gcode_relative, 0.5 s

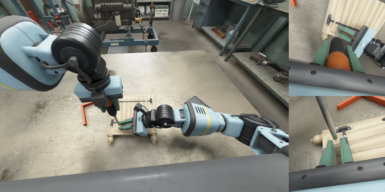R 397 81 805, 8 89 -46, 100 -9 0, 15. L 399 94 964, 0 -1 -100, 5 -100 1, 37. Base. Head -5 52. Camera 200 -7 1270, 61 -5 -79, -9 -100 0

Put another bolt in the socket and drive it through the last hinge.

T1 G91 G1 X0.0 Y0.0 Z0.0 A0.0 B0.0 C0.0 S8.6
T2 G91 G1 X-0.1 Y-0.3 Z0.3 A0.5 B-0.1 C0.0 S0.0
